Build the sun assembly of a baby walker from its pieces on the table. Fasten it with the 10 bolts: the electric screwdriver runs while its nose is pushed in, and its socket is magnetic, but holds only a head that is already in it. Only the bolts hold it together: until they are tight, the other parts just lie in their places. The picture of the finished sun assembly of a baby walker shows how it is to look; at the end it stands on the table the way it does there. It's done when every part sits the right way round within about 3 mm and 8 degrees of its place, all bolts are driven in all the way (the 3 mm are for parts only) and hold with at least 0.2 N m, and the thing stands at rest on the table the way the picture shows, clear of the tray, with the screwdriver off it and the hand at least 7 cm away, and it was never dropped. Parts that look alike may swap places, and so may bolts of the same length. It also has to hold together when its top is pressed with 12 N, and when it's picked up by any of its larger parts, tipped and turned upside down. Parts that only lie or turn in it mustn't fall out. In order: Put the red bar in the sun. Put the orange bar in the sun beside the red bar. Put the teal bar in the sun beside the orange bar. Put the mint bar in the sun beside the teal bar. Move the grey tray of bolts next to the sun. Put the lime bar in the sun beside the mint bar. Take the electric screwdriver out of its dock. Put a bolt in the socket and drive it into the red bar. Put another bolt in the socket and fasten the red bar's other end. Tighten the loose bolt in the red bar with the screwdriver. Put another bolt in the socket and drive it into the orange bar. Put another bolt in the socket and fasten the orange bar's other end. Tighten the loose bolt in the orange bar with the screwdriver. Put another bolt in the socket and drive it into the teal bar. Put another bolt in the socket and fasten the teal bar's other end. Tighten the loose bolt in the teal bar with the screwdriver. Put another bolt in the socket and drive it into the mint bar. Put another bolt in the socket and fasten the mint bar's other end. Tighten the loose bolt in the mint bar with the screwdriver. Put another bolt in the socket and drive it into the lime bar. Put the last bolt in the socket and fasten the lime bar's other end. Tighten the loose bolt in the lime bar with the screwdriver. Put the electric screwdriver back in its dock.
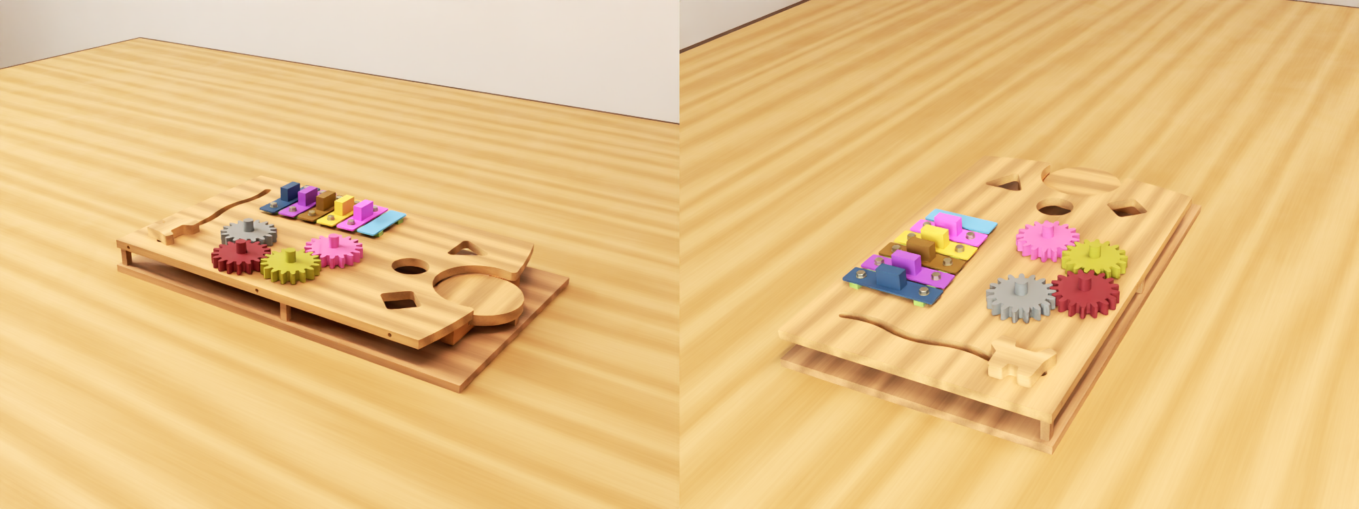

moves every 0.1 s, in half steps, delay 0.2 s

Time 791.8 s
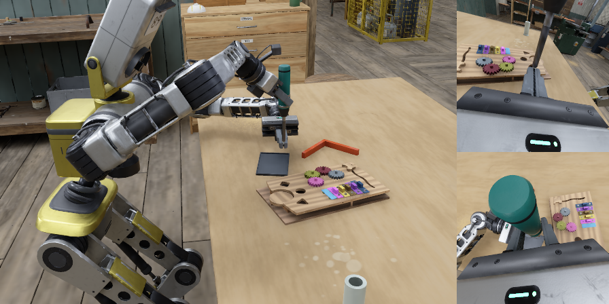C526 R534616566565570530543500410033e480574480 L532650565501517402400500499002e466647650

R500502500
hold
hold
R499504502
R499508502 L500496500497500500500
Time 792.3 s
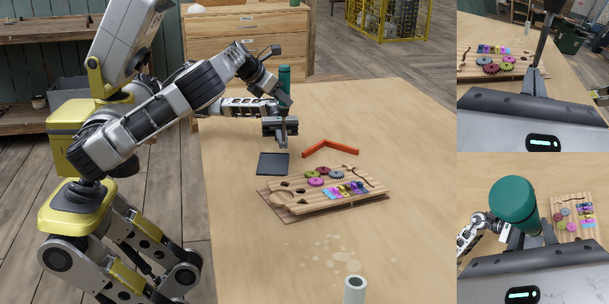C526 R534616566565570531543500410033e480574480 L532650565501518402400500499002e466647650

R499512502
R500514500
R498512499
hold
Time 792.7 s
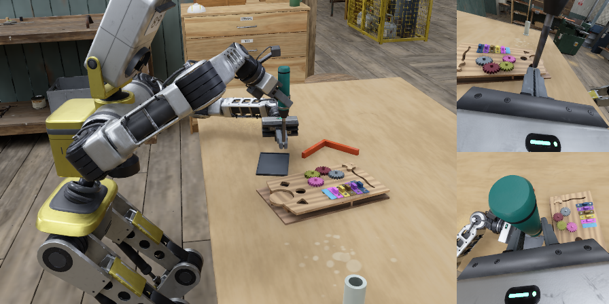C526 R534617567565570531543500410033e480574480 L532650565501517402400500499001e466647649

hold
R500502500 L500496500
R500496500
R499496502
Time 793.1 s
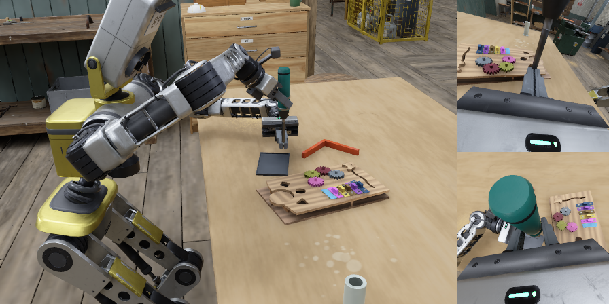C526 R534617566565570531543500410033e480574480 L532650565501517401400500499002e466647649

R499496502
hold
hold
hold
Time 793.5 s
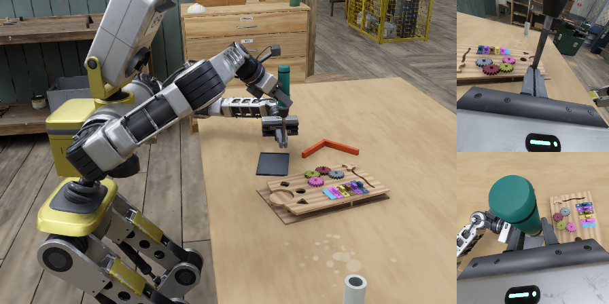C526 R534616567565570530543500410033e480574480 L532649565501516401400500499002e466647649

hold
hold
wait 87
L500502500500500500514
hold
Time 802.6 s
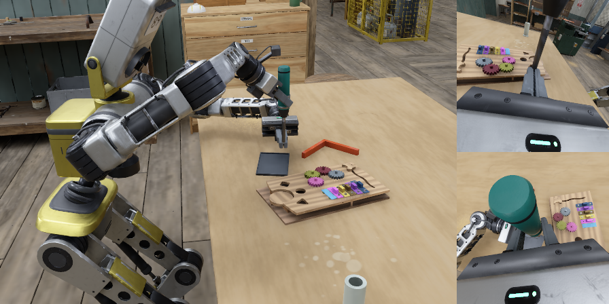C526 R534616567565570530543500410033e480574480 L532649565501516401400500499002e466647649

hold
hold
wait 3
R498486499
R501472496
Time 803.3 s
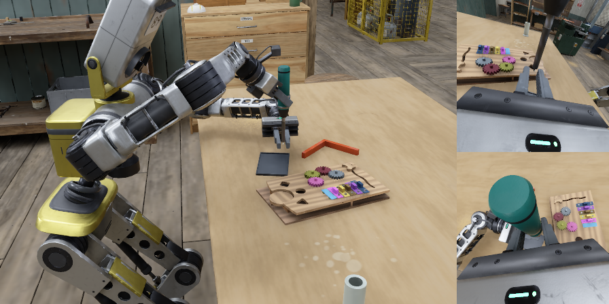C526 R534616567564570531543500410033e480574480 L532650565501516401400500499016e466647649

R513464482 L501496514503498500500
R527468463 L505496528507496501500
R540480442 L526496522513488503500
R549500429 L551498505522482506500
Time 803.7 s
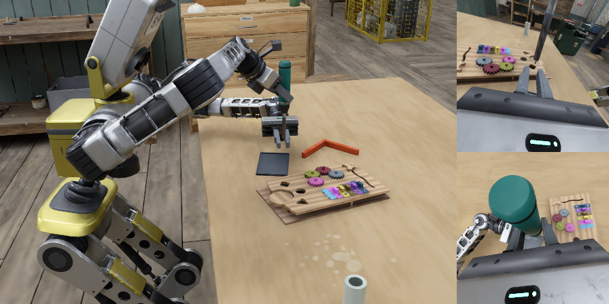C526 R536611564564570531543500410033e479573477 L532649567502518402400500498016e465646651

R553512424 L574500480526478507500
R553518424 L586504456525478508500
R550522427 L591506444522480506500
R548528430e499522462 L592508440520480504500
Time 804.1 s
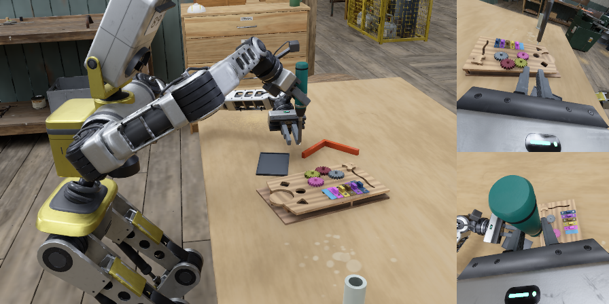C526 R546611549564570531543500410033e480578465 L545649566514534407401497484016e474641646

R544532438 L589512437520480504500
R540536442 L587514438520480504484
R534540452499502502500 L582518439520478504500
R527538463 L577524442520478504500
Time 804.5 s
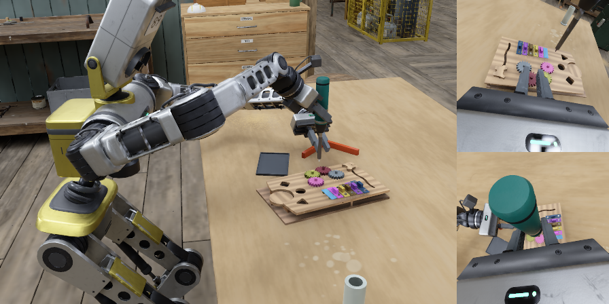C526 R557618534564570531543500410033e480584457 L565651553525548416405496470016e489635630

R516536479500500500500 L561536455520476504500
R508536488 L545544467521476503500
R501526498 L524540484514484502500
R499514502 L508530494
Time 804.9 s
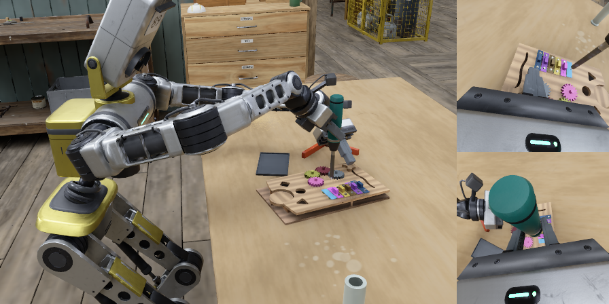C526 R562627527564571530542500409033e481589455 L580658542536561429411499454000e497630614

R499506502 L500520500
R497502500 L500508500
R497502500 L500504500
R500502500 L498504499
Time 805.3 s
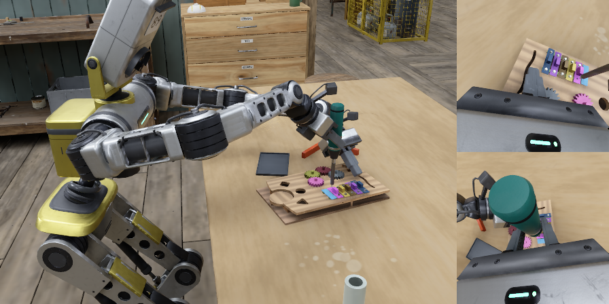C526 R563631527564571530542500409033e481590455 L582663541539564433413500450000e497631612

R500502500
hold
L500500500
hold
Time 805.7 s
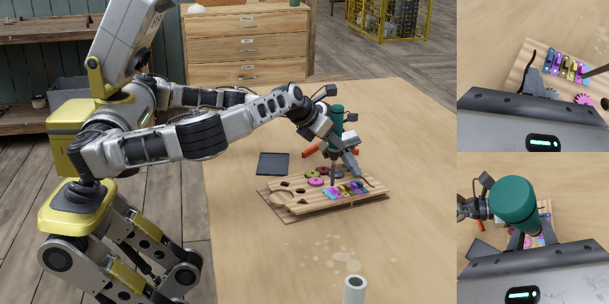C526 R562632527564571530542500409033e481591455 L582664540539564433413500450000e497631612

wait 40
R498500499
R497502500
hold
R500500500
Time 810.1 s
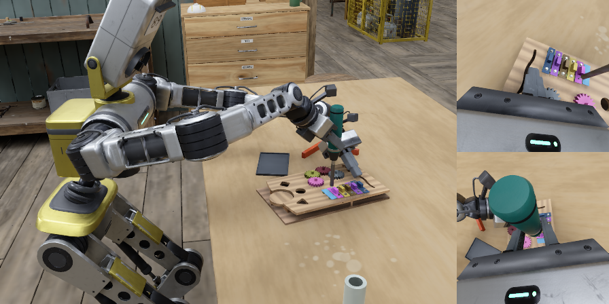C526 R562632527564571530542500409033e481591454 L582664540539564433413500450000e497631612

R500500500
R500500500
R500500500
hold
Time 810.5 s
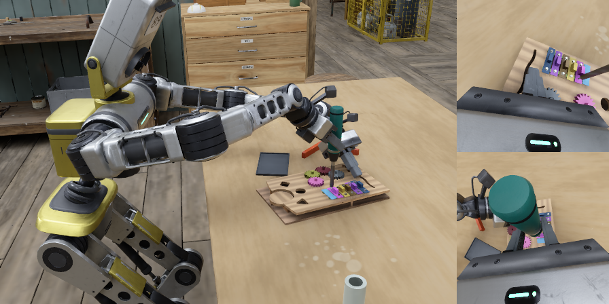C526 R562633527564571530542500409033e481591454 L582664541539564433413500450000e497631612

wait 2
R500500500
hold
R500500500
R500500500
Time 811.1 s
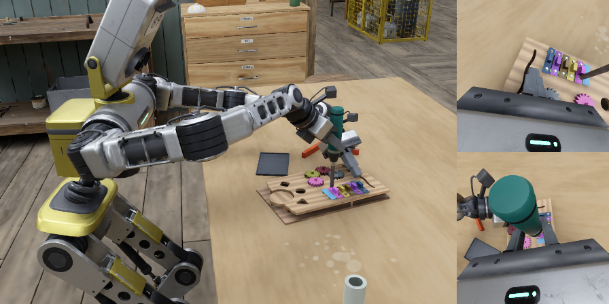C526 R562633527564571530542500409033e481591454 L582664541539564433413500450000e497631612

R500502500
hold
R499498502
hold
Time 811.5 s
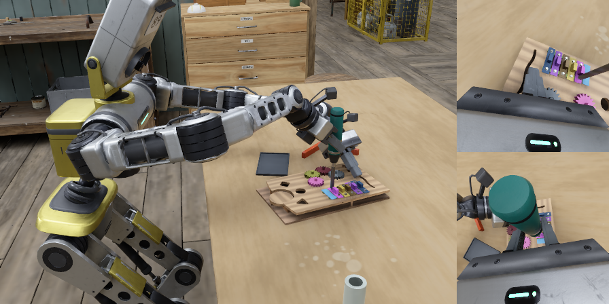C526 R563634527564571530542500409033e481592455 L582664541539564433413500450000e497631612

R497498500
hold
R498498499
R500498497
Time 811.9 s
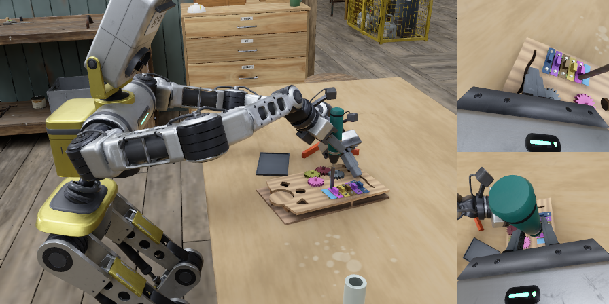C526 R562634527564570530542500409033e481591454 L582664540539564433413500450000e497631612

R501498498
R502498501
R499500502
R496500502
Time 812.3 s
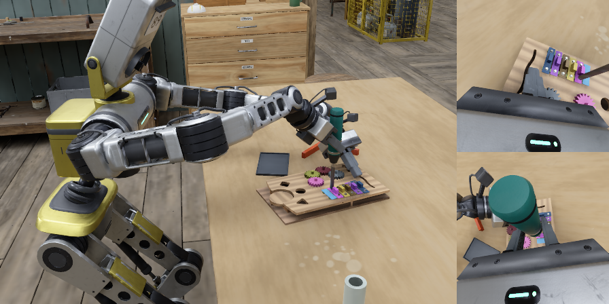C526 R563634527564571530542500409033e481592455 L582664541539564433413500450000e497631612

R496498499
R500500497
R501500498
R503500500
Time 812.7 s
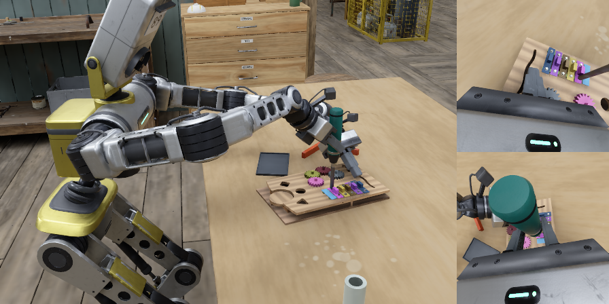C526 R562634527565570530542500409033e481592454 L582664541539564433413500450000e497631612

R500500503
hold
R497502500
R498502499
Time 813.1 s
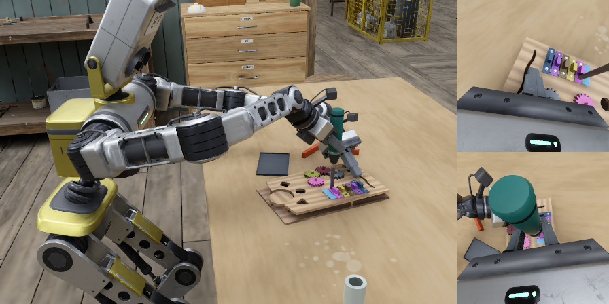C526 R562634527564571530542500409033e481592455 L582664540539564433413500450000e497631612

hold
hold
hold
hold
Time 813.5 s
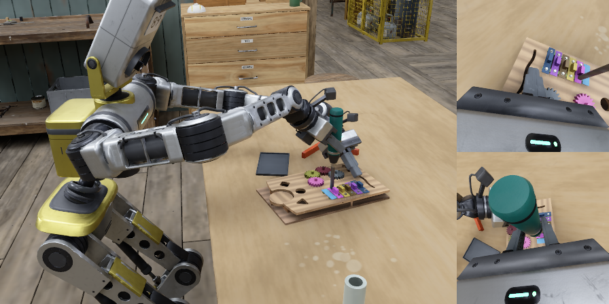C526 R562634527564570530542500409033e481592454 L582664541539564433413500450000e497631612

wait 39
R500504500
R500506500
R500508500
R500510500
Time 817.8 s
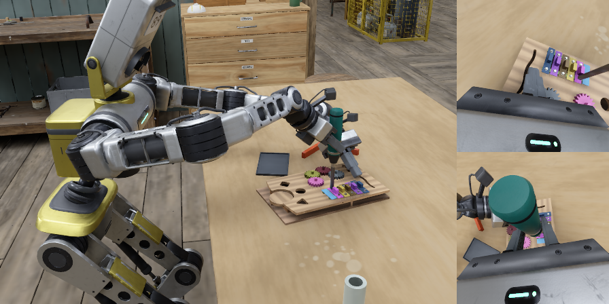C526 R562634527564570530542500409033e481592454 L582664541539564433413500450000e497631612

hold
R502510501
hold
hold
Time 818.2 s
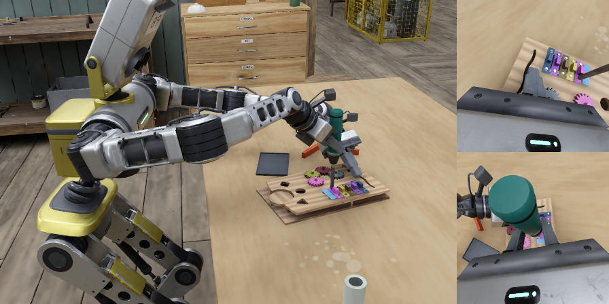C526 R562634527565570530542500409033e481592454 L582664541539564433413500450000e497631612

hold
hold
hold
hold
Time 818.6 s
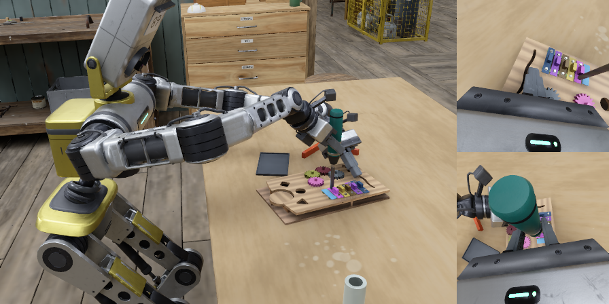C526 R562635527564570530542500409033e482592454 L582664541539564433413500450000e497631612

R500510500
hold
hold
hold
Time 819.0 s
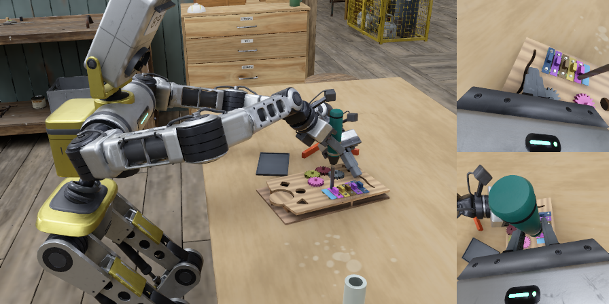C526 R562635527565570530542500409033e481592454 L582664541539564433413500450000e497631612

hold
hold
R502510501
hold
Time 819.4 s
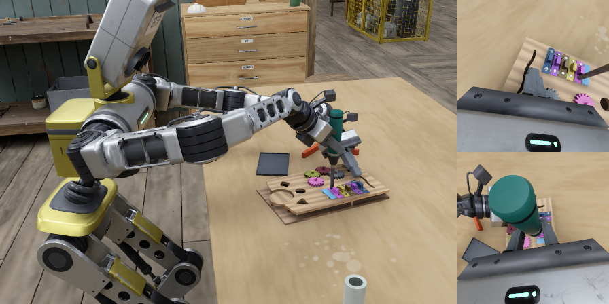C526 R562635527565570530542500409033e481592454 L582664541539564433413500450000e497631612

hold
hold
hold
R500510500
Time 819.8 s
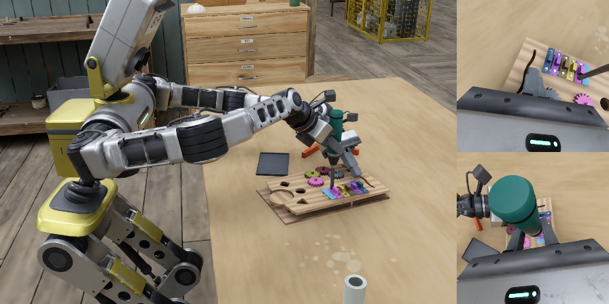C526 R562635527564570530542500409033e482592454 L582664541539564433413500450000e497631612

hold
R502510501
hold
R502510501
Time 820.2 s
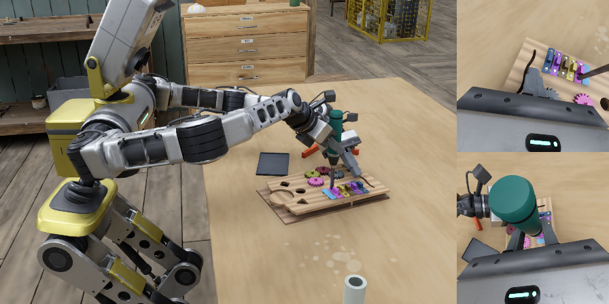C526 R562635527564570530542500409033e482592454 L582664541539564433413500450000e497631612

hold
hold
hold
hold
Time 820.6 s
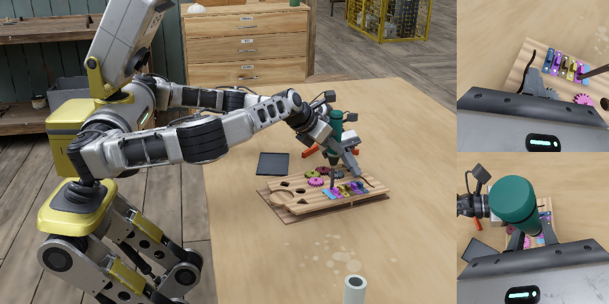C526 R562635527564570531543500410033e482593454 L582664540539564433413500450000e497631612

hold
hold
R500504500
R500500500
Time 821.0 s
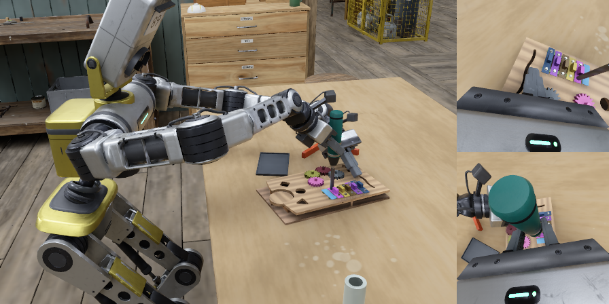C526 R562635527564570530542500409033e482593454 L582664541539564433413500450000e497631612

R500500500
R501498498
hold
hold
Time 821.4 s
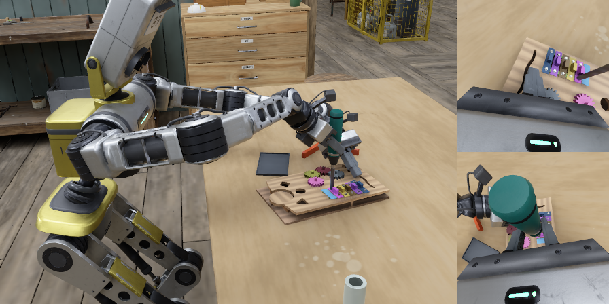C526 R562635527564570530543500410033e481592454 L582664541539564433413500450000e497631612

hold
hold
hold
hold
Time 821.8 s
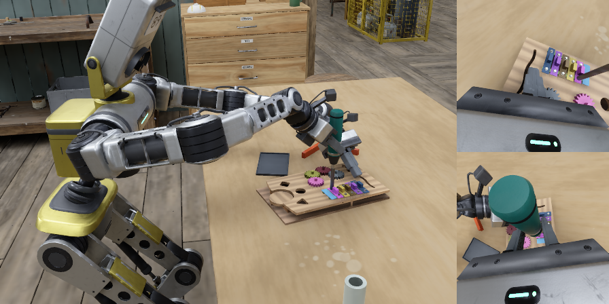C526 R562634527564570530543500410033e481592454 L582664541539564433413500450000e497631612

hold
hold
hold
hold
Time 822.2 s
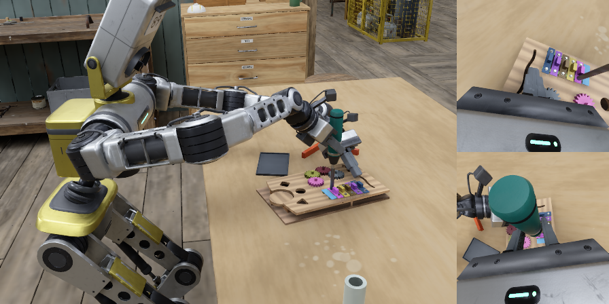C526 R562634527564570531543500410033e481592454 L582664541539564433413500450000e497631612

hold
hold
hold
hold
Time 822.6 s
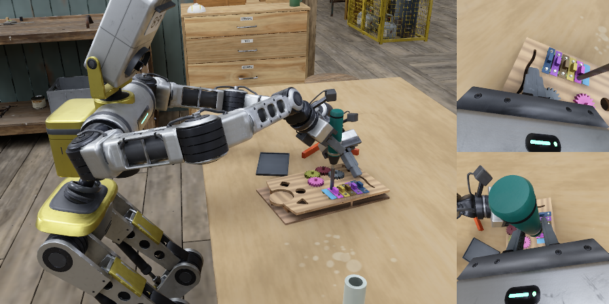C526 R562634527564570531543500409033e481592454 L582664541539564433413500450000e497631612

hold
hold
hold
hold
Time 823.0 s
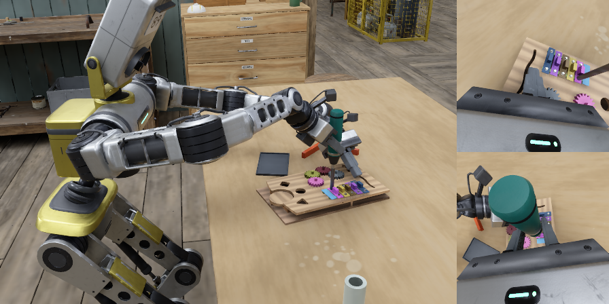C526 R562634527564570531543500409033e481592454 L582664541539564433413500450000e497631612

hold
hold
hold
hold
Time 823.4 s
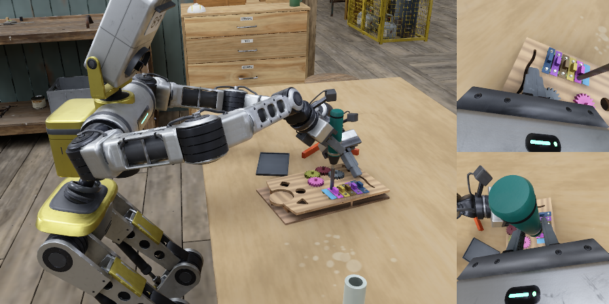C526 R562634527564570531543500409033e481592454 L582664541539564433413500450000e497631612

hold
hold
hold
hold
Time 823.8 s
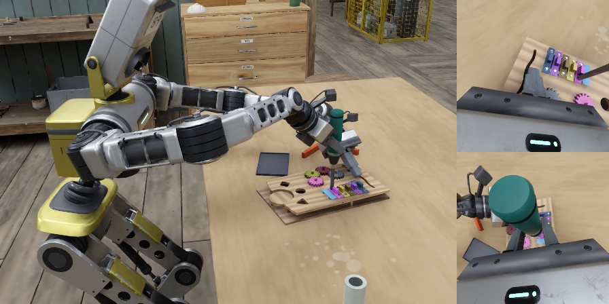C526 R562634527564570531543500409033e481592454 L582664541539564433413500450000e497631612

hold
hold
hold
hold
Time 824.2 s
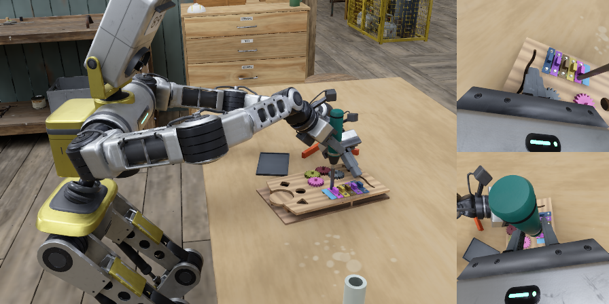C526 R562634527564570531543500409033e481592454 L582664541539564433413500450000e497631612

hold
hold
hold
hold
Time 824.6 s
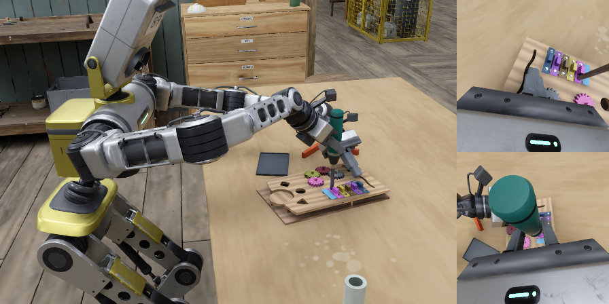C526 R562634527564570531543500409033e481592454 L582664541539564433413500450000e497631612

hold
hold
hold
hold
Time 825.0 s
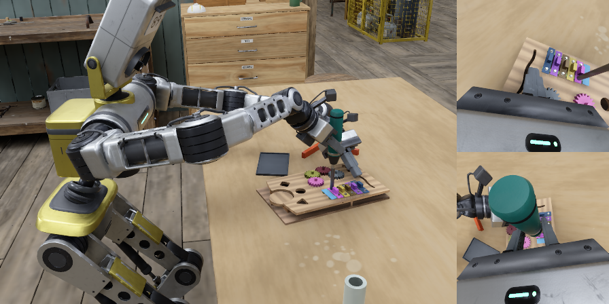C526 R562634527564570531543500409033e481592454 L582664541539564433413500450000e497631612

hold
hold
hold
hold
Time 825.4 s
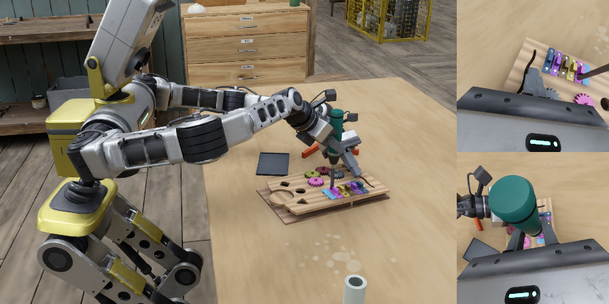C526 R562634527564570531543500409033e481592454 L582664541539564433413500450000e497631612

hold
hold
hold
hold
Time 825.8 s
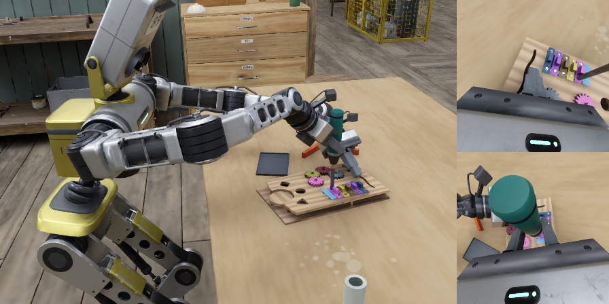C526 R562634527564570531543500409033e481592454 L582664541539564433413500450000e497631612

R500500500500498500500 L500502500
R500500500500494500500 L500504500
R499500502500492500500 L500506500
R500500500500492500500 L500508500
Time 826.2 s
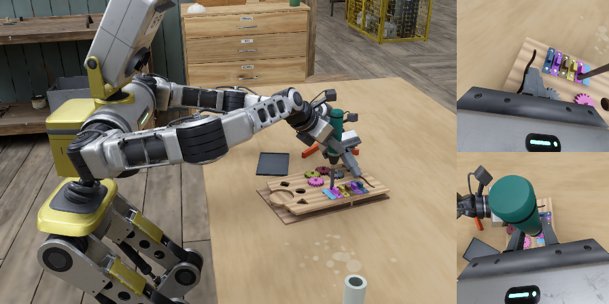C526 R562634527563570532545500411033e481593454 L582664541539564433413500450000e497631612

R500498500
R500498500499498502500
R500496500
R500492500
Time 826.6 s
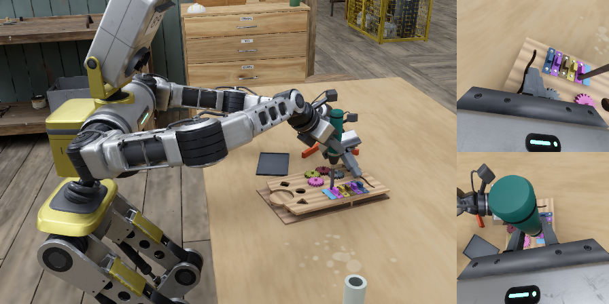C526 R562634527562570534548501412033e481593453 L582664540539563433413500450000e497631612

R500488500
R499482502
R498476499
R500472497
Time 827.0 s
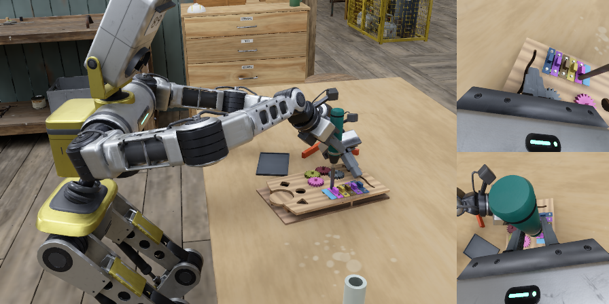C526 R562633527562571534548500412033e481593453 L582664540539563433413500450000e497632612

R507474483501504498500
R515482465501508498500
R516498461500508500500
R512512468500506500500
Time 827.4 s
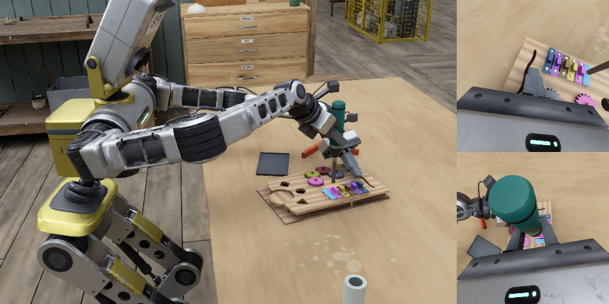C526 R564628523563570532545500411033e480591452 L582664540539563433413500450000e497632612

R507518480
R502514491
R500508500
R499504502
